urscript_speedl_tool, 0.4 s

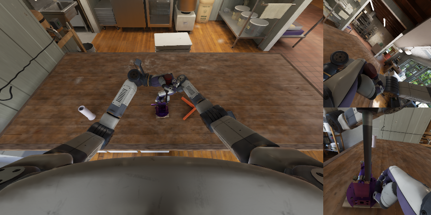R -5 637 414, -21 84 -50, -97 -14 18, 0, tips 17 41 106, 19 50 107, 7 45 63, -10 43 56, -22 42 51. L 75 380 345, 66 3 -75, -75 2 -66, 0, tips 16 -23 124, 20 -32 117, 7 -42 77, -10 -39 76, -22 -36 73. Base. Head 0 58. Camera 657, 0 85 53, 100 0 0

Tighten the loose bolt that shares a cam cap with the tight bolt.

speedl(in_tool([0.001, 0.000, 0.000, 0.00, 0.00, 0.00]), a=5) # right
rq_move(255) # right
set_thumb([0.000, 0.000, 0.000]) # right
set_index([0.000, 0.000, 0.000]) # right
set_middle([0.000, 0.000, 0.000]) # right
set_ring([0.000, 0.000, 0.000]) # right
set_little([0.000, 0.000, 0.000]) # right
speedl(in_tool([0.017, 0.000, 0.002, 0.01, -0.02, 0.01]), a=5) # left
rq_move(255) # left
set_thumb([0.000, 0.000, 0.000]) # left
set_index([0.000, 0.000, 0.000]) # left
set_middle([0.000, 0.000, 0.000]) # left
set_ring([0.000, 0.000, 0.000]) # left
set_little([0.000, 0.000, 0.000]) # left
set_base([0.000, 0.000, 0.000])
set_head([0.00, 0.00])
